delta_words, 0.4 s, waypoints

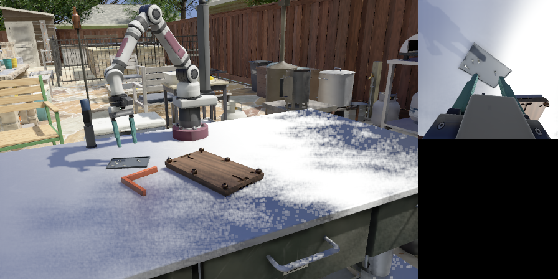R -317 364 1106, 11 99 -11, 83 -3 56, 49. Camera 444, -1 31 95, 100 3 0

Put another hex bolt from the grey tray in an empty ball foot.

R left 31 down 16 away 14 tipnear 3 ccw 12 tipright 1
